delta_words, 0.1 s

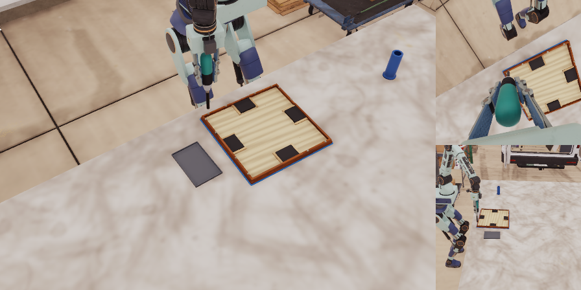R -45 914 1010, 0 100 1, 94 0 33, 35. Base. Camera 1099, -1 78 63, 100 1 0

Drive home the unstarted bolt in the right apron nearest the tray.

R left 1 up 16 away 1 close 35 B500500500
